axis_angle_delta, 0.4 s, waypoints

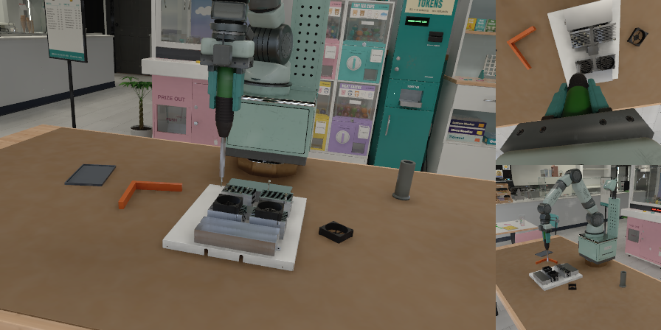R 431 -43 276, 0 0 -100, 1 100 0, 37. Camera 1210 152 428, -93 -17 -33, -20 98 7

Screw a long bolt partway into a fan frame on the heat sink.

position: -0.1 0.0 -0.5; gripper: 0.0
